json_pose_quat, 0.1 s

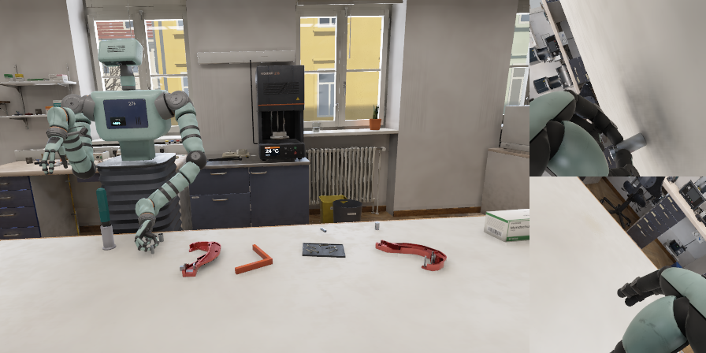R 424 -133 320, 0 0 -100, 100 0 0, 81, tips 13 -10 103, 18 89 104, 3 89 105. L 488 189 21, 49 69 -53, -81 58 -1, 1, tips 15 -29 90, 16 -49 91, 5 -38 55. Base. Camera 1560 548 515, -97 5 -22, 6 100 -3
{"right": {"position": [0.424, -0.133, 0.320], "rotation": [0.001, 0.709, 0.705, -0.002], "gripper": 0.081, "thumb": [0.013, -0.010, 0.103], "index": [0.018, 0.089, 0.104], "middle": [0.003, 0.089, 0.105]}, "left": {"position": [0.488, 0.189, 0.021], "rotation": [0.431, -0.403, 0.777, 0.217], "gripper": 0.001, "thumb": [0.015, -0.029, 0.090], "index": [0.016, -0.049, 0.091], "middle": [0.005, -0.038, 0.055]}, "base": [0.000, 0.000, 0.000]}

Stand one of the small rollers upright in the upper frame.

{"right": {"position": [0.424, -0.134, 0.320], "rotation": [0.001, 0.709, 0.706, -0.002]}, "left": {"position": [0.488, 0.188, 0.019], "rotation": [0.430, -0.404, 0.778, 0.217], "gripper": 0.000, "thumb": [0.015, -0.032, 0.089], "index": [0.016, -0.046, 0.090]}}
